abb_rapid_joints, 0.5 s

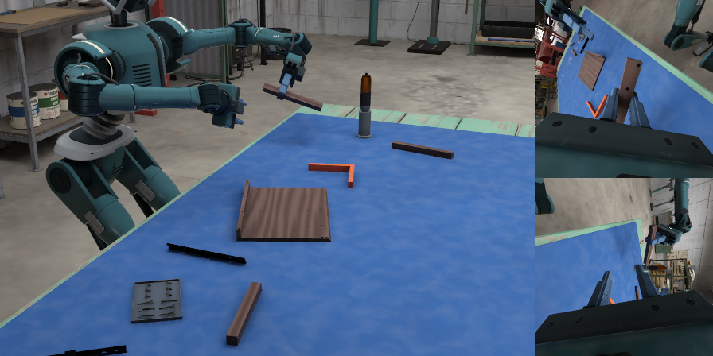R joints 97 54 -103 107 -29 41 -160, 443 -61 180, -1 90 -44, 1 44 90, 40. L joints 86 70 -86 98 -41 66 -138, 453 219 167, 2 -82 -57, -41 52 -75, 18. Torso joints 278. Base. Camera 1293 -1802 747, -38 85 -37, 92 40 -1
T_ROB_R: MoveAbsJ [97.0,54.2,-102.8,106.8,-29.3,40.7,-160.4], vmax, fine, tool0;
T_ROB_R: g_MoveTo 40.5;
T_ROB_L: MoveAbsJ [85.6,70.0,-85.7,98.3,-40.7,66.3,-138.1], vmax, fine, tool0;
T_ROB_L: g_MoveTo 18.3;
Set_torso [277.5];
Set_base [0.0,0.0,0.0];

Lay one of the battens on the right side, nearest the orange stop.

T_ROB_R: MoveAbsJ [64.0,42.0,-75.7,98.2,-29.2,36.3,-172.6], vmax, fine, tool0;
T_ROB_L: MoveAbsJ [58.7,64.8,-69.4,102.3,-23.2,52.7,-172.1], vmax, fine, tool0;
T_ROB_L: g_MoveTo 0.0;
Set_torso [278.8];
